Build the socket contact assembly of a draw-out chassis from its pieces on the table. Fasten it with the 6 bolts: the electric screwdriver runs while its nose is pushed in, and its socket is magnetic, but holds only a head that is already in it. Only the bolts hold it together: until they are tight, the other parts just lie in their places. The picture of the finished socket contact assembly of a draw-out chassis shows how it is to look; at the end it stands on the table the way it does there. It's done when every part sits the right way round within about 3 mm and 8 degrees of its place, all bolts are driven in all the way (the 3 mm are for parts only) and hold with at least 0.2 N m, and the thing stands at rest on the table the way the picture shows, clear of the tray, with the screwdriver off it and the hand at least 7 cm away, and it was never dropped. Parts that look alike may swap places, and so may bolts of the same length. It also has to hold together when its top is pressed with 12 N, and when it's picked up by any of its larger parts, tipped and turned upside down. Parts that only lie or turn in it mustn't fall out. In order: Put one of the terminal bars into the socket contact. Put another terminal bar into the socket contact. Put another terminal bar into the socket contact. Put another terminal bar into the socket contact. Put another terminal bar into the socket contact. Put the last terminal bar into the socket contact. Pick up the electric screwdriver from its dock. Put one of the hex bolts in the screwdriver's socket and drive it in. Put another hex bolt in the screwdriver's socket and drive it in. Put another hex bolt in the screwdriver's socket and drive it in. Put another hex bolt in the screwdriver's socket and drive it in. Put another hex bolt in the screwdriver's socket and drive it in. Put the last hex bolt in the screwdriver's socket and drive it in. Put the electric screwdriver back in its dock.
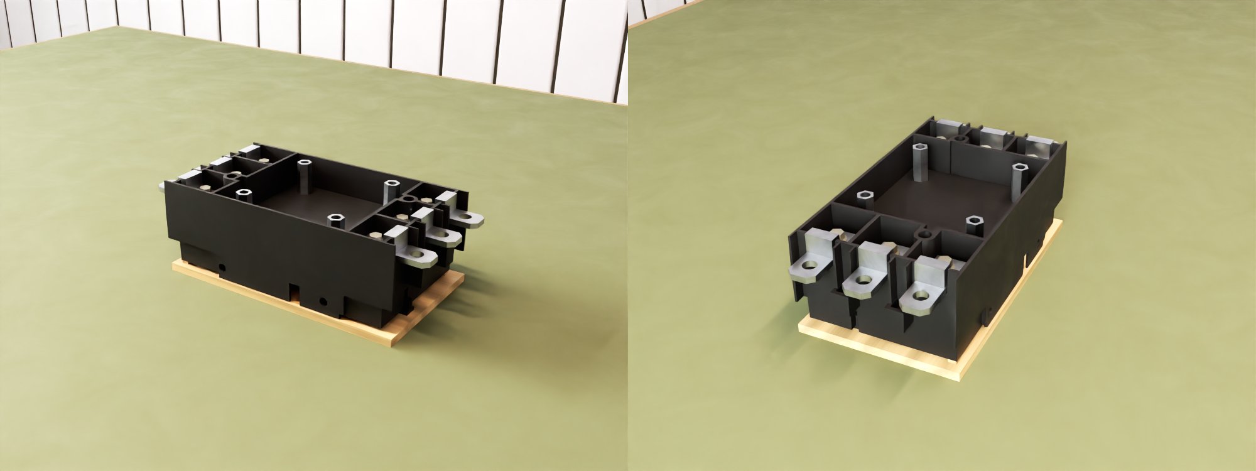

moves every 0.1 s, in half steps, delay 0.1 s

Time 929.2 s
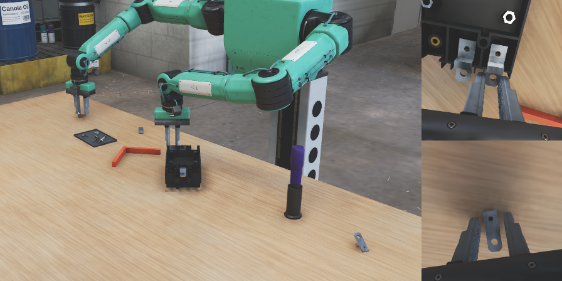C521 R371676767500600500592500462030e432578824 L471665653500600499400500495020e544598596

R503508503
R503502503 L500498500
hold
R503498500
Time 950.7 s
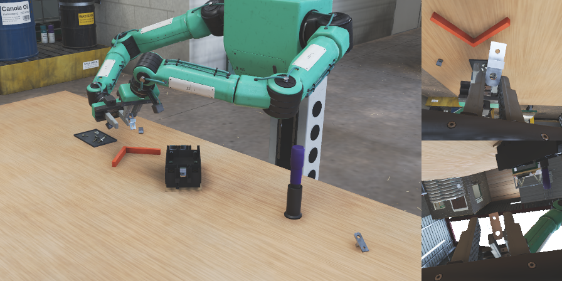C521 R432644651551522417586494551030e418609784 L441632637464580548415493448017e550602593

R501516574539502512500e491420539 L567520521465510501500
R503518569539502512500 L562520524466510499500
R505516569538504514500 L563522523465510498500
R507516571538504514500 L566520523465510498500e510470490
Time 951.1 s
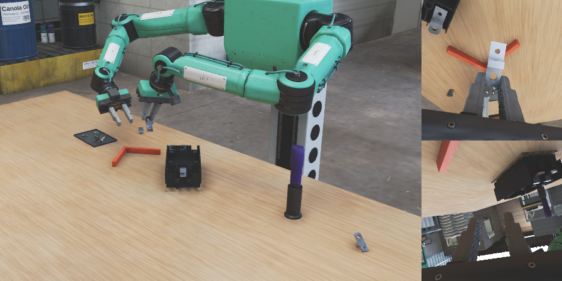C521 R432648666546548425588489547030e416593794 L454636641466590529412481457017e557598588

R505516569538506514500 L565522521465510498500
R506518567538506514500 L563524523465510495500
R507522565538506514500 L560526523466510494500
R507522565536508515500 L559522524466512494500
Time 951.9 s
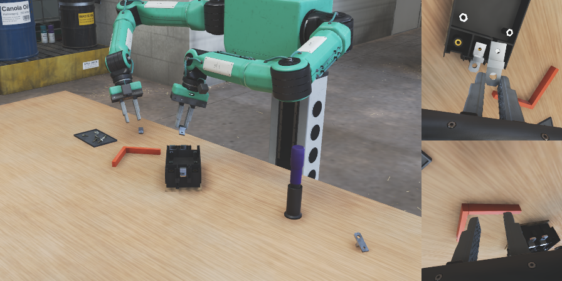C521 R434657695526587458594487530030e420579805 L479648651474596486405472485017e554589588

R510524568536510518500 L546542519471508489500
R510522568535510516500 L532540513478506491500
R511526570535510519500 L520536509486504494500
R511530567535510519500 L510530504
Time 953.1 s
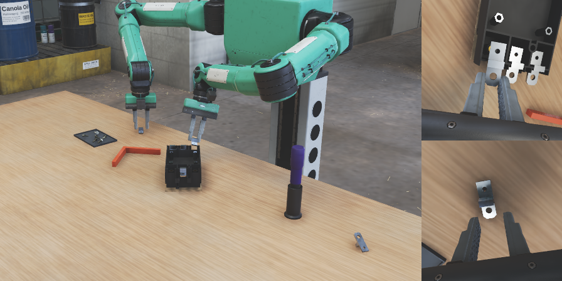C521 R437674721499600500599501514030e419580804 L488660655480593468403478495017e545591593

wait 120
L501502501
L500508500
L501510499
L501506499
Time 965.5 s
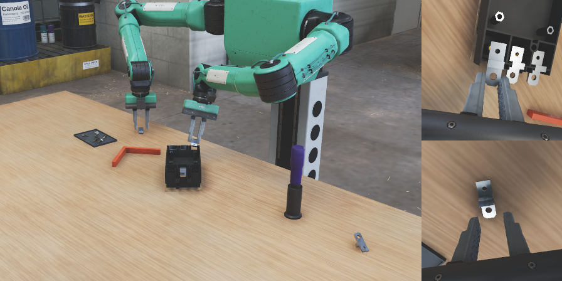C521 R437674721499600500599501514030e419580804 L488661655480593468403478495017e545592594

L504502499
L508500500501502499500
L508500500502502490500
L506500500501500477500
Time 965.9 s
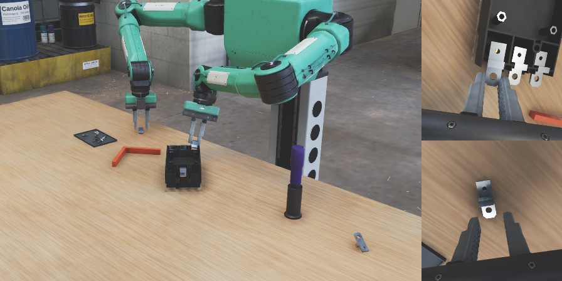C521 R437674721499600500599501514030e419580804 L488662655481593469402478496017e546593593

L504502502501498469500
L503502500501498469500
L501502499500500480500
R503498500 L500502500
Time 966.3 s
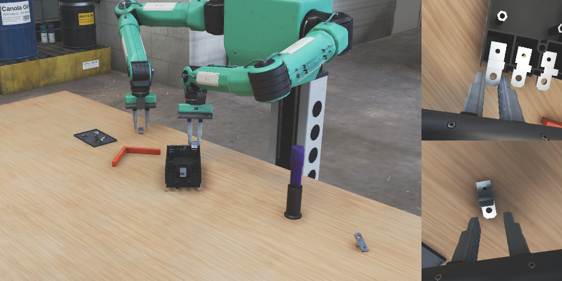C521 R437674721499600500599501514030e419580804 L489663655500595470400499495017e542592596

L500504500
L500504500
L501506501
L501508501
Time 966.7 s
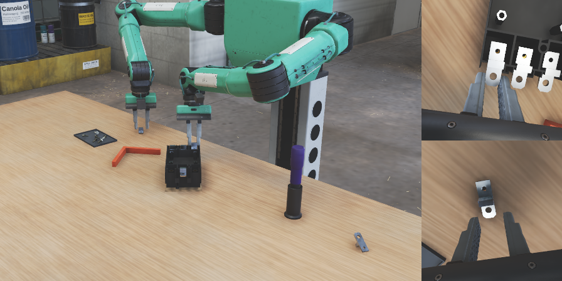C521 R437674721499600500599501514030e419580804 L488664655502595469400500496017e541593597

L503508500
L503506500
hold
hold
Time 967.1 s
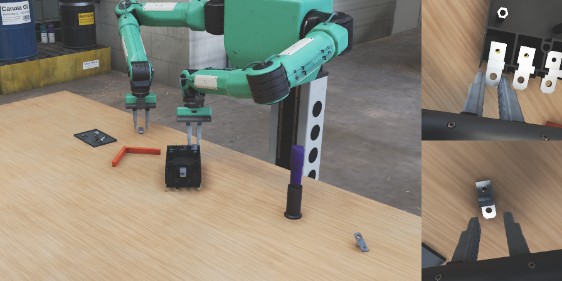C521 R437674721499600500599501514030e419580804 L489666655501595470400500496017e541594597

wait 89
R501504499 L503498497
R501510499 L502498496
R500514500 L502498496
R499514501 L501498499500500500514
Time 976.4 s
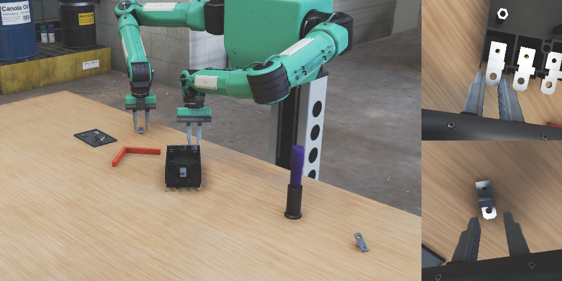C521 R437675721500600500599501514030e419581803 L489666654501595470400500496017e541594597

R499514501 L501498499500500500506
R501512501
R501508501
R500502500500500500500 L506498500
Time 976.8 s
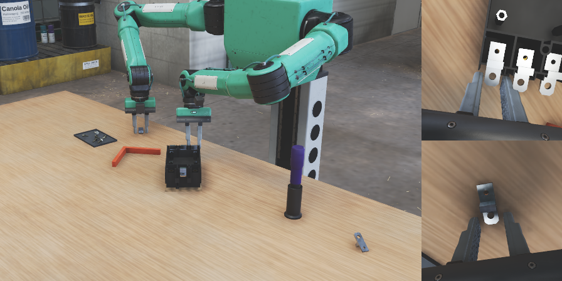C521 R437678721500600500599500514030e419582802 L488666654502595470400500496023e541594597

R501500499
hold
R503498500
R501498501500500500470
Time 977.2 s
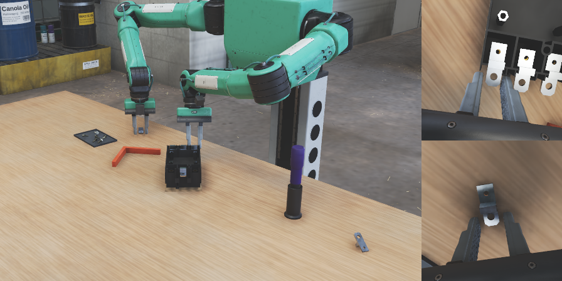C521 R436679721500600500599500514030e419582802 L489666654502595470400500496023e541594597

hold
hold
hold
L501492501
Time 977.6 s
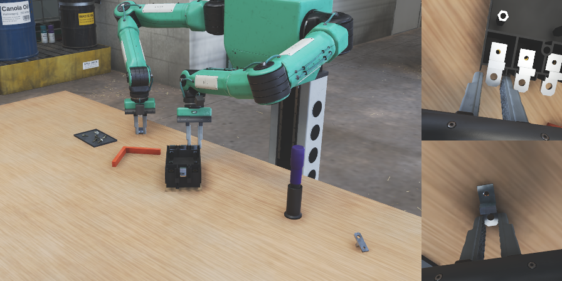C521 R436679721500600500599500514017e419582802 L489666654502595470400500496023e541594597

L501476504e494484500
L500458497
L499442473
R503492500 L501442441501498501507
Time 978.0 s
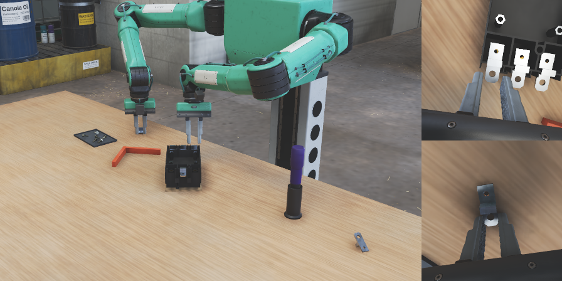C521 R436679721500600500599500514017e419582802 L488660654501595470400500496023e541591597

R503478497 L508456412504496502500
R509462483 L515470397504496502500e579470449
R521446458500500497500 L520472390506496503500
R533442433502502496500 L521474392506494503500
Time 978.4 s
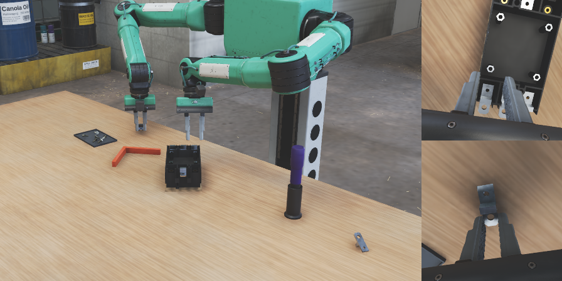C521 R437673719500600500599500514017e419581802 L490651635501596472400499493030e553584588

R542444413502502496500 L521480392506494500500
R545450405500502494500 L519482393504496502500e576482472
R545456402500502494500 L525482396504496502500
R548462402500502494500e479490385 L535482400504494502500
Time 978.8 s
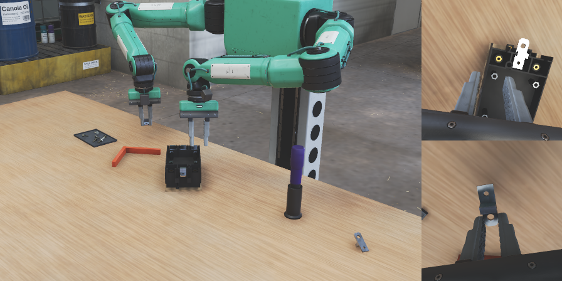C521 R445663701504600500599496513017e413579786 L494647612501597476401498490030e571580580

R552466401500502494500 L542486399504494502500
R553470405499502496500e491492384 L546492401504496502500
R553476405499502496500 L549500401506496500500
R550474399500502494500 L550498399507494502500e574502493
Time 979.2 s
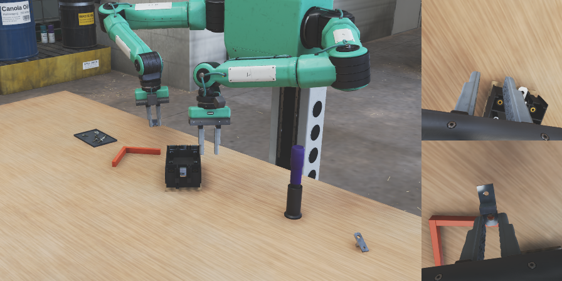C521 R455657680507600501599493511017e409577762 L502645591501598480401498486030e588578576

R550474396500502494500 L553498399506494503500
R549480401500502494500e518498391 L559502405504494502500
R548484402499502493500 L566502410504494502500
R545488402499504493500 L571504413504494502500e565500504
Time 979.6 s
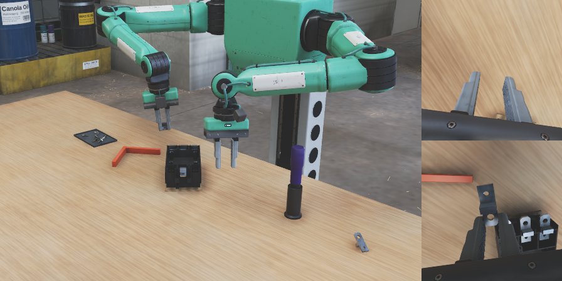C521 R466652659512599501599488510017e412577739 L514646570501599484402498482030e604578575

R545494402 L577510418504496502500
R543496401499502496500 L578512423504496502500
R545496396500502494500 L587512426506494500500
R548496396500502494500 L586512431e556500513
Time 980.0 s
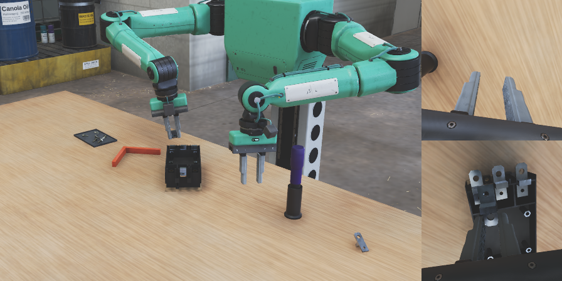C521 R475651637516599502598484508017e419579718 L530648553500599488402498478030e619579577

R548502399499502496500 L588516438503496500500
R548508399497502494500 L593518444506494500500
R549516401497504494500 L596520450506494500500
R545520408499502496500 L596522456506494500500
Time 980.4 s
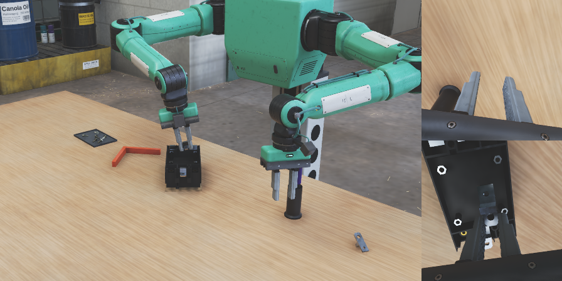C521 R485652615520598502598480506017e431582699 L549652539500600492403498475030e632580580

R537524420500502497500 L599524461
R524524444 L598522464503494500500e545498518
R511524471e532516475 L600524471506494500500
R500518492497500500500 L600526477506494500500
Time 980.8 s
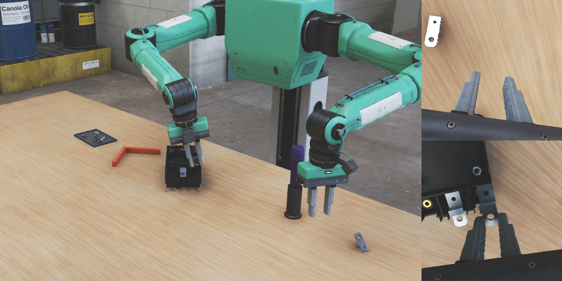C521 R493657600522598502597478505017e444588685 L570658531500600496404499471030e643580584

R497508500 L604532481506496500500
L594536485503496500500
L579538491
L555534497501498499500
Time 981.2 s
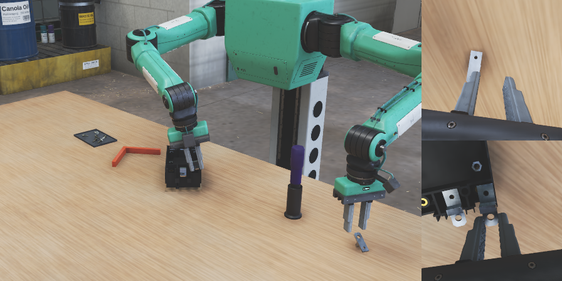C521 R492659599522598501597478505017e446588684 L590665526500600499405500468030e652581589

L531528501
L511520503
hold
hold
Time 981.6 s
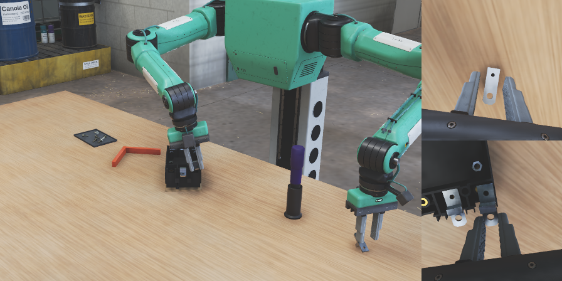C521 R492659599522597501597478505017e446589684 L596671526500600500405500467030e654582591

L500496503
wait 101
R500500503503500500500
R497502503507498499500
R497506503508496500500
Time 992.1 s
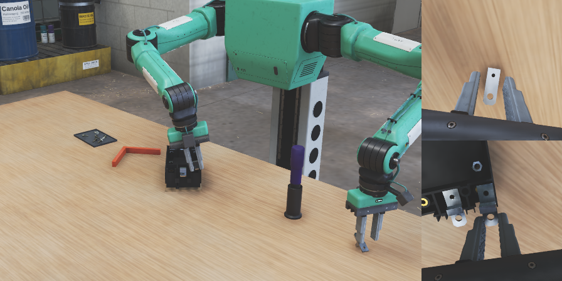C521 R492659599522597502597478505017e446589684 L596671526500600500405500467030e655582591

R497506500
R497504500
R494500500
R494500500498500507500
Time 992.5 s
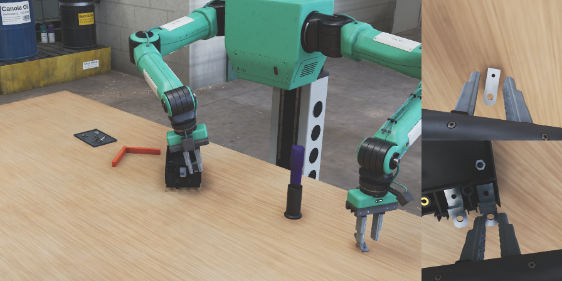C521 R492661599522597506597478506017e448590682 L596671526500600500405500467030e655582591

R499500501498500518500
R500500500498500530500
R499498501499500531500
R500498503498500524500
